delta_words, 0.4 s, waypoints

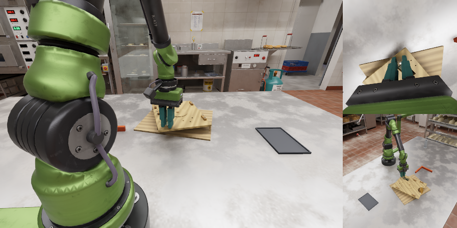R -18 262 484, -1 100 0, -95 -1 32, 15. Camera 314, -1 43 90, 100 1 0

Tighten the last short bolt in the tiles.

R right 3 down 1 near 1 ccw 23
